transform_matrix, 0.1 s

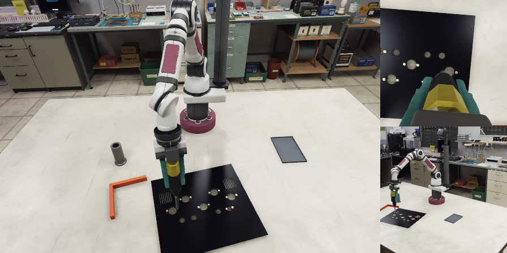R 468 -83 150, 18 4 -98, 21 -98 0, 33. Camera 883 -28 675, -78 -1 -62, 2 100 -3
matrix: 0.962 0.206 0.180 0.468 0.203 -0.978 0.037 -0.083 0.183 0.001 -0.983 0.150; gripper: 0.033

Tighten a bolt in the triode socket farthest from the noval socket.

matrix: 0.962 0.207 0.180 0.468 0.204 -0.978 0.036 -0.083 0.184 0.002 -0.983 0.150; gripper: 0.000
